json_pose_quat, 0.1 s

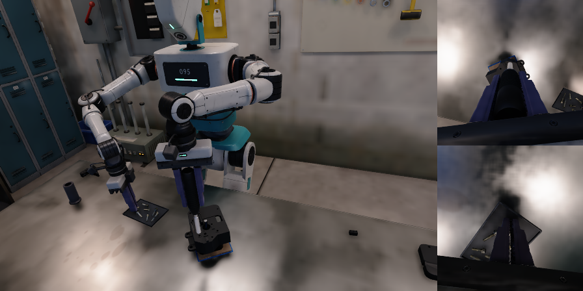R 494 -96 16, -3 8 -100, -93 -38 0, 4. L 601 260 234, 1 1 -100, 43 -90 -1, 32. Base. Camera 1065 596 703, -77 -41 -48, -42 90 -9
{"right": {"position": [0.494, -0.096, 0.016], "rotation": [0.025, -0.830, 0.556, 0.038], "gripper": 0.004}, "left": {"position": [0.601, 0.260, 0.234], "rotation": [0.004, -0.976, -0.219, -0.004], "gripper": 0.032}, "base": [0.000, 0.000, 0.000]}

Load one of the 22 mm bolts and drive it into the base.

{"right": {"position": [0.494, -0.096, 0.019], "rotation": [0.026, -0.829, 0.557, 0.037], "gripper": 0.005}, "left": {"position": [0.601, 0.260, 0.235], "gripper": 0.000}}
